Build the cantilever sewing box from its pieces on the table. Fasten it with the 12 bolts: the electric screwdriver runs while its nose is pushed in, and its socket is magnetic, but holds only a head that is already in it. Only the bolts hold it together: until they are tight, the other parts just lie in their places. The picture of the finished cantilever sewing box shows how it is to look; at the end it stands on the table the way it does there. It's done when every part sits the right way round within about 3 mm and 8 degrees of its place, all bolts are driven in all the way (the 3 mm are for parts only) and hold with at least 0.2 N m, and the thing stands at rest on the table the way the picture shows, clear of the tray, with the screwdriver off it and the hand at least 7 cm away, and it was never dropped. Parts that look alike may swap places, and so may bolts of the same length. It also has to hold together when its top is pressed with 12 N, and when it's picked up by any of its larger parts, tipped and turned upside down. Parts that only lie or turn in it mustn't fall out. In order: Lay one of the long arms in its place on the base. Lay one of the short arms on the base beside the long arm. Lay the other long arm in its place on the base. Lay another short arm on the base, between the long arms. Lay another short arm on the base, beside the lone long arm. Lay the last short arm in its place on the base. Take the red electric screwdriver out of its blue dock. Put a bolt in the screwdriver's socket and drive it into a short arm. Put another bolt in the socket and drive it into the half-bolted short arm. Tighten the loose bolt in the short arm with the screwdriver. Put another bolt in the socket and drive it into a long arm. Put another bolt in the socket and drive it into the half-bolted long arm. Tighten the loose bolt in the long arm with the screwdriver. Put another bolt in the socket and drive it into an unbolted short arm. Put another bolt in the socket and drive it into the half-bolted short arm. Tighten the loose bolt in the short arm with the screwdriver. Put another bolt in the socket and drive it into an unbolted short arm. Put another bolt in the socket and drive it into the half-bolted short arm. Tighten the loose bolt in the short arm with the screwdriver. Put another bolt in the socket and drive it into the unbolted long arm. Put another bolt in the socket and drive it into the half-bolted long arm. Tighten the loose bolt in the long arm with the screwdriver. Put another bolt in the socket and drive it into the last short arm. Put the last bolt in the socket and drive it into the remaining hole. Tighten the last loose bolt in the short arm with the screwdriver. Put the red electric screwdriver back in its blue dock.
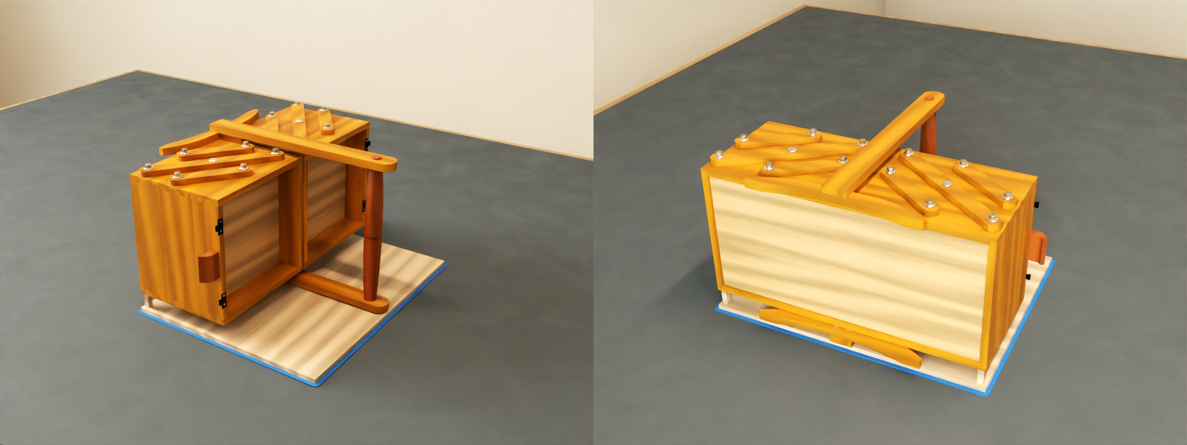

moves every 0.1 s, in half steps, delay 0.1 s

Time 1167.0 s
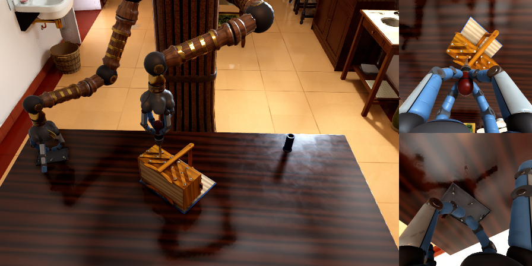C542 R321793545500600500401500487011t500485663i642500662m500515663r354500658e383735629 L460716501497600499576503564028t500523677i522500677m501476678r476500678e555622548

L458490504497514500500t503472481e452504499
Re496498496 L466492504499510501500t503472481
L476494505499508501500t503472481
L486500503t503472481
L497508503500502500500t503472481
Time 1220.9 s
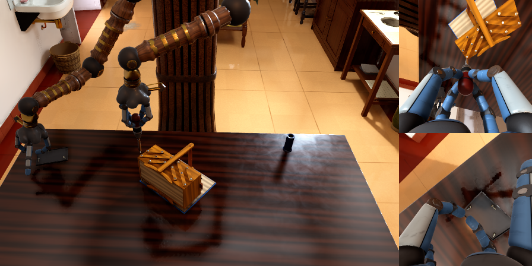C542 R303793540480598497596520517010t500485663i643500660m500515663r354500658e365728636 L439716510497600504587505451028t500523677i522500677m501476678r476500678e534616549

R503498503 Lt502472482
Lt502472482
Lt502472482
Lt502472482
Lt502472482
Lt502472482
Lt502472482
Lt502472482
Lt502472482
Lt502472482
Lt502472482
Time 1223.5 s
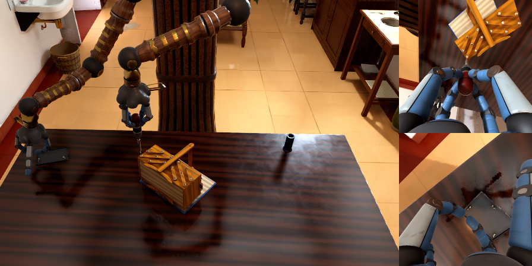C542 R303793540480598497596520517010t500485663i643500660m500515663r354500658e365728636 L439716510497600504587505451028t500523677i522500677m501476678r476500678e534616549

Lt502472482
Lt502472482
Lt502472482
Lt502472482
Lt502472482
Lt502472482
Lt502472482
Lt502472482
Lt502472482
Lt502472482r538501473
Lt502472482
Lt502472482
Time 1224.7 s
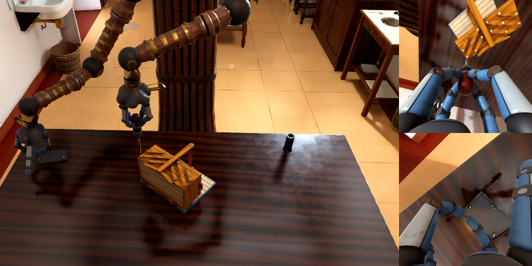C542 R303793540480598497596520517010t500485663i643500660m500515663r354500658e365728636 L439716510497600504587505451028t500523677i522500677m500476678r476500678e534616549

Lt502472482r538500473
Lt502472482
Lt502472482
Lt502472482
Lt502472482
Lt502472482
Lt502472482
Lt502472482
Lt502472482
Lt502472482
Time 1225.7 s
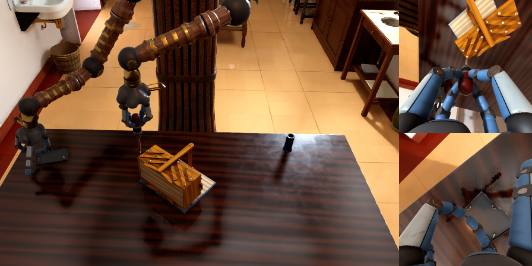C542 R303793540480598497596520517010t500485663i643500660m500515663r354500658e365728636 L439716510497600504587505451028t500523677i522500677m500476678r476500678e534616549

Lt502472482
Lt502472482
Lt502472482
Lt502472482
Lt502472482
Lt502472482
Lt502472482
Lt502472482
Lt502472482
Lt502472482
Lt502472482
Lt502472482
Lt502472482
Lt502472482
Lt502472482
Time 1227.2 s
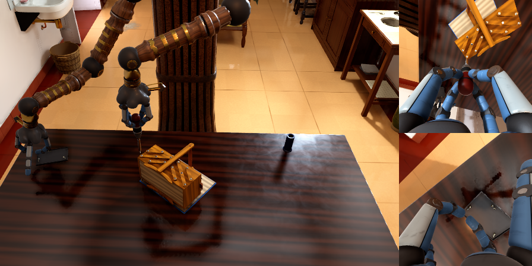C542 R303793540480598497596520517010t500485663i643500660m500515663r354500658e365728636 L439716510497600504587505451028t500523677i522500677m500476678r476500678e534616549

Lt502472482
L504498504t502472482
L506504503t502472482e489504500
L506506503t502472482m499543468
L506506503t502472482
L504504504t502472482
L503504503t502472482
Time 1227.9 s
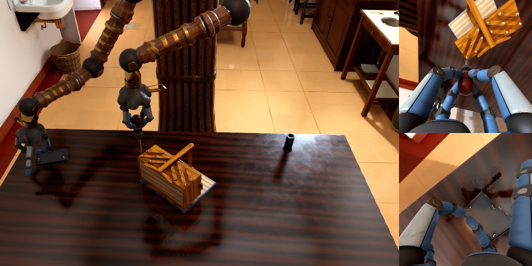C542 R303793540480598497596520517010t500485663i643500660m500515663r354500658e365728636 L440717511497600504587505451028t500523677i522500677m500476678r476500678e534616549

L503500503t502472482
L503498503t502472482
Lt502472482
Lt502472482
Lt502472482
Lt502472482
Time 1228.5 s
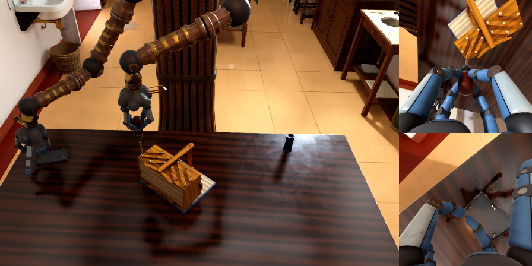C542 R303793540480598497596520517010t500485663i643500660m500515663r354500658e365728636 L440719511497600504587505451028t500523677i522500677m500476678r476500678e534617549

Lt502472482
Lt502472482
Lt502472482
Lt502472482
Lt502472482
Lt502472482
Lt502472482
Lt502472482
Lt502472482
Lt502472482
Lt502472482
Lt502472482
Lt502472482
Lt502472482
Lt502472482
Lt502472482
Lt502472482
Lt502472482
Lt502472482
Lt502472482
Lt502472482
Lt502472482
Lt502472482
L503500503t502472482
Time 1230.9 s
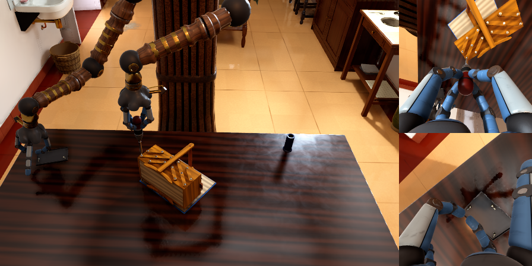C542 R303793540480598497596520517010t500485663i643500660m500515663r354500658e365728636 L440719511497600504587505451028t500523677i522500677m500476678r476500678e534617549

L503502503t502472482
L501502501t502472482
Lt502472482
L502498504t502472482
L504498504t502472482
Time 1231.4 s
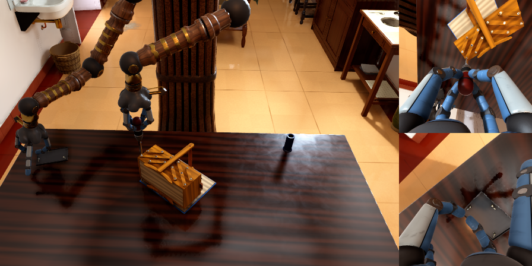C542 R303793540480598497596520517010t500485663i643500660m500515663r354500658e365728636 L440720510497600504587505451028t500523677i522500677m500476678r476500678e534618549

L503500503t502472482
L503500503t502472482
L503500503t502472482
L503500503t502472482
L503502503t502472482
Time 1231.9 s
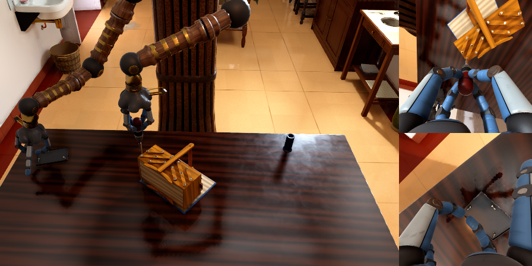C542 R303793540480598497596520517010t500485663i643500660m500515663r354500658e365728636 L440721510497600504587505451028t500523677i522500677m500476678r476500678e534618549

L503502503t502472482
L503500503t502472482
L503498503t502472482
L503498503t502472482
Lt502472482
Lt502472482
Lt502472482
Lt502472482
Lt502472482
Lt502472482
Lt502472482
Lt502472482
Lt502472482
Lt502472482
Lt502472482
Lt502472482
Lt502472482
Lt502472482
Lt502472482
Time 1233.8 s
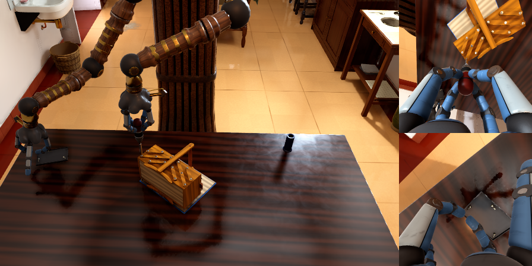C542 R303793540480598497596520517010t500485663i643500660m500515663r354500658e365728636 L440722510497600504587505451028t500523677i522500677m500476678r476500678e534619548

Lt502472482
Lt502472482
Lt502472482
Lt502472482
Lt502472482
Lt502472482
Lt502472482
Lt502472482
Lt502472482
Lt502472482
Lt502472482
Lt502472482
Lt502472482
Lt502472482
L502492504t502472482
L502490504t502472482
L503490503t502472482
Lt502472482
Lt502472482
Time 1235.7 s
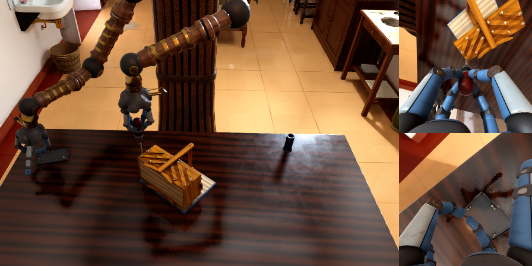C542 R303793540480598497596520517010t500485663i643500660m500515663r354500658e365728636 L440721511497600504587505451028t500523677i522500677m500476678r476500678e534619549

Lt502472482
Lt502472482
Lt502472482
Lt502472482
Lt502472482
Lt502472482
Lt502472482
Lt502472482
Lt502472482
Lt502472482
Lt502472482
Lt502472482
Lt502472482
Lt502472482
Lt502472482
Lt502472482
Lt502472482
Lt502472482
Lt502472482
Lt502472482
Lt502472482
Lt502472482
Lt502472482
Lt502472482
Lt502472482
Lt502472482
Lt502472482
L501498501t502472482
L501504501t502472482i463501474
L501504501t502472482
Lt502472482
Lt502472482
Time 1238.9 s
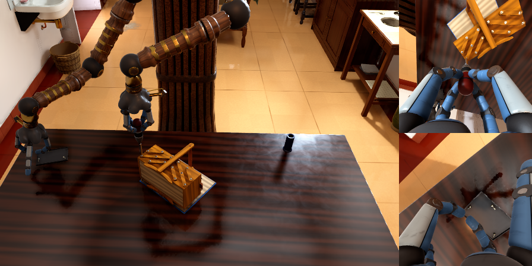C542 R303793540480598497596520517010t500485663i643500660m500515663r354500658e365728636 L440722510497600504587505451028t500523677i522500677m500476678r476500678e534619548

Lt502472482
Lt502472482
Lt502472482
Lt502472482
Lt502472482
Lt502472482
Lt502472482
Lt502472482
Lt502472482
Lt502472482
Lt502472482
Lt502472482
Lt502472482
Lt502472482
Lt502472482
Lt502472482
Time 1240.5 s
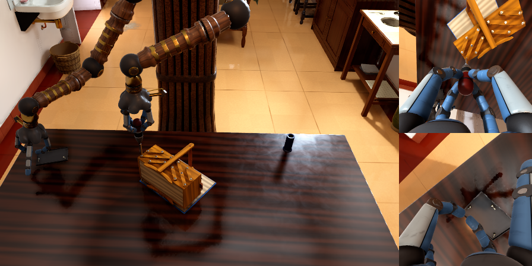C542 R303793540480598497596520517010t500485663i643500660m500515663r354500658e365728636 L440722510497600504587505451028t500523678i522500677m500476678r476500678e534620548

Lt502472482
Lt502472482
Lt502472482
Lt502472482
Lt502472482
Lt502472482
Lt502472482
Lt502472482
Lt502472482
Lt502472482
Lt502472483
Lt502472483
L503496503t502472482
L502492504t502472482m499542469
L502490504t502472482
Lt502472482
Lt502472482
L501496501500500500500t502472482
Lt502472482e486500501
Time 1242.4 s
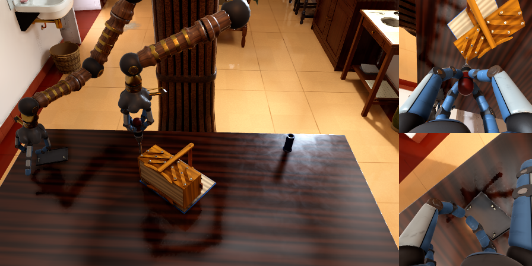C542 R303793540480598497596520517010t500485663i643500660m500515663r354500658e365728636 L440721511497600504587505451028t500523678i522500677m500476678r476500678e534619548

L503496503t502472482
Lt502472482
Lt502472482
Lt502472482
Lt502472482
Lt502472482
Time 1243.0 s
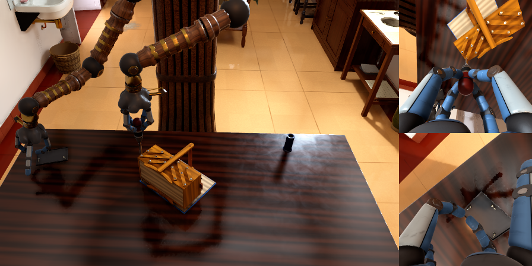C542 R303793540480598497596520517010t500485663i643500660m500515663r354500658e365728636 L440721510497600504587504451028t500523678i522500677m500476678r476500678e533618549

Lt502472482
Lt502472482
Lt502472482
Lt502472482
Lt502472482
Lt502472482
Lt502472482
Lt502472482
Lt502472482
Lt502472481
Lt502472481
Lt502472481
Lt502472482
Lt502472482
Lt502472482
Lt502472482
Lt502472482
Lt502472482
Lt502472482
Lt502472482
Lt502472482
Lt502472482
Lt502472482
Lt502472482
Lt502472482
Lt502472482
Lt502472482
Lt502472482
Lt502472482
Lt502472482
Lt502472482
Lt502472482
L503498503t502472482
L503500503t502472482
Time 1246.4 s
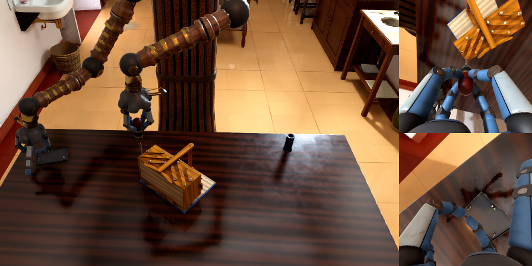C542 R303793540480598497596520517010t500485663i643500660m500515663r354500658e365728636 L440721510497600504587505451028t500523678i522500677m500476678r476500678e533618549

L503502503t502472482i464500474
Lt502472482
Lt502472482
Lt502472482m500542469
Lt502472482
Lt502472482
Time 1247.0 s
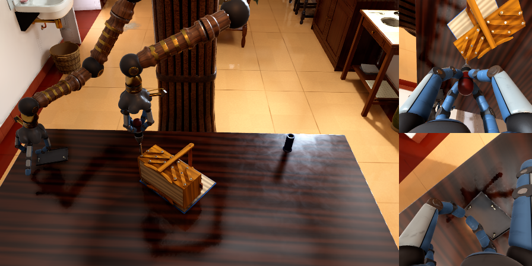C542 R303793540480598497596520517010t500485663i643500660m500515663r354500658e365728636 L440722510497600504587505451028t500523678i522500677m500476678r476500678e533619548

Lt502472482
Lt502472482
Lt502472482
Lt502472482
Lt502472482m499542469
Lt502472482
Lt502472482
Lt502472482
Lt502472482
Lt502472482
Lt502472482
Lt502472482
Lt502472482
Lt502472482
Lt502472482
Lt502472482
Lt502472482
Lt502472482
Lt502472482
Lt502472482
Lt502472482
Lt502472482
Lt502472482
Lt502472482
Lt502472482
L502498504t502472482
L502500504t502472482
L501502501t502472482
Lt502472482i464500475
Lt502472482
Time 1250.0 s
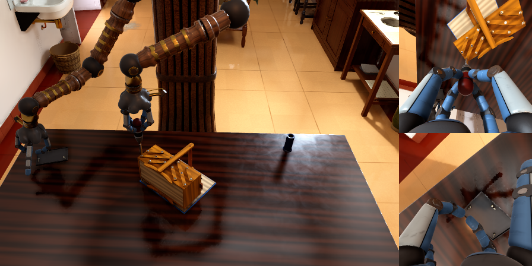C542 R303793540480598497596520517010t500485663i643500660m500515663r354500658e365728636 L440722510497600504587504451028t500523678i522500677m500476678r476500678e533619548

Lt502472482
Lt502472482
Lt502472482
Lt502472482
L502502504t502472482
Lt502472482
L503502503t502472482
Lt502472482
L503504503t502472482
Lt502472482
Lt502472482
Lt502472482
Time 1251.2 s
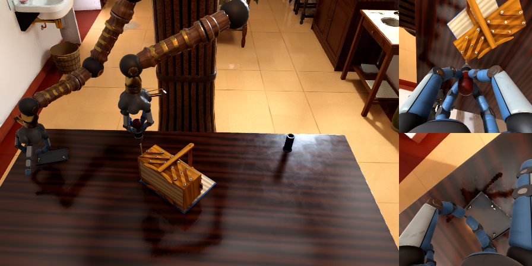C542 R303793540480598497596520517010t500485663i643500660m500515663r354500658e365728636 L440722510497600504587504451028t500523677i522500677m500476678r476500678e533619548

Lt502472482
Lt502472482
Lt502472482
Lt502472482
L503504503t502472482
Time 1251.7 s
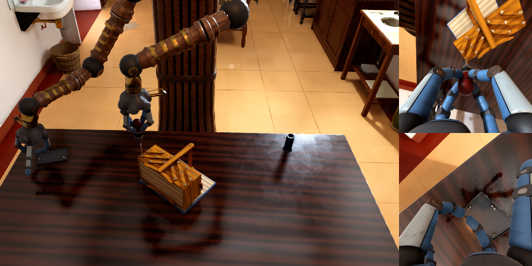C542 R303793540480598497596520517010t500485663i643500660m500515663r354500658e365728636 L440722510497600504587504451028t500523677i522500677m500476678r476500678e533619548

Lt502472482
Lt502472482m500542470
Lt502472482
Lt502472482
Lt502472482
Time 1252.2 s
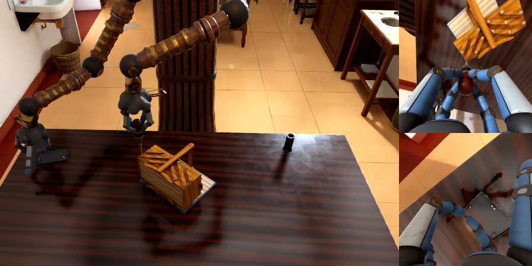C542 R303793540480598497596520517010t500485663i643500660m500515663r354500658e365728636 L440722510497600504587504451028t500523677i522500677m500476678r476500678e533619548

L504504504t502472482
Lt502472482
L503504503t502472482
Lt502472482
Lt502472482
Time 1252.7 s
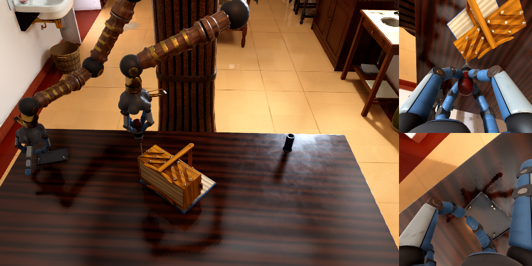C542 R303793540480598497596520517010t500485663i643500660m500515663r354500658e365728636 L440723510497600504587505451028t500523677i522500677m500476678r476500678e533619548

Lt502472482
Lt502472482
Lt502472482
Lt502472482
Lt502472482
